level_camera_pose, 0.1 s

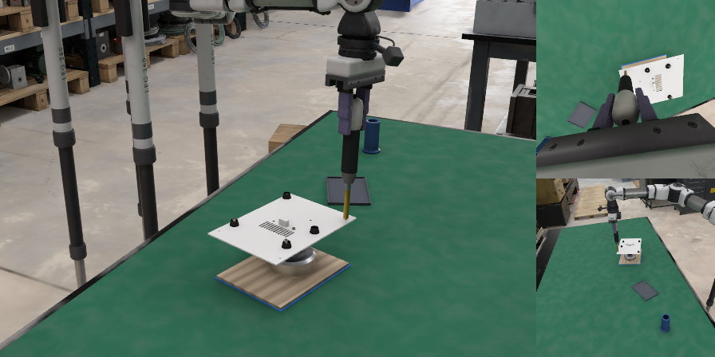R 143 394 1123, -4 100 -7, -67 -8 -74, 34. Base. Camera 670, 0 40 92, 100 1 0
R536598531496600493433492426034 B500500500

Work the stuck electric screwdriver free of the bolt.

R535600530498600495433494426024
